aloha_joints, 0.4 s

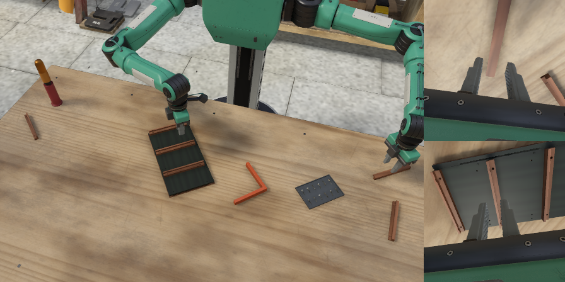R joints 73 26 -72 92 -105 100 -65, 613 -92 121, 0 0 -100, 79 61 0, 18. L joints 83 83 -96 81 91 -77 -56, 504 675 66, 0 -1 -100, 81 59 -1, 33. Torso joints 568. Base. Camera 1424 278 1122, -61 -19 -77, -30 95 0
[1.448, 1.443, -1.668, 1.415, 1.594, -1.349, -0.976, 0.30, 1.282, 0.457, -1.262, 1.612, -1.828, 1.751, -1.138, 0.16, 0.568, 0.000, 0.000, 0.000]

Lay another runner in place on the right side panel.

[1.369, 1.414, -1.691, 1.382, 1.597, -1.251, -0.980, 0.28, 1.281, 0.457, -1.262, 1.613, -1.828, 1.751, -1.137, 0.16, 0.568, 0.000, 0.000, 0.000]
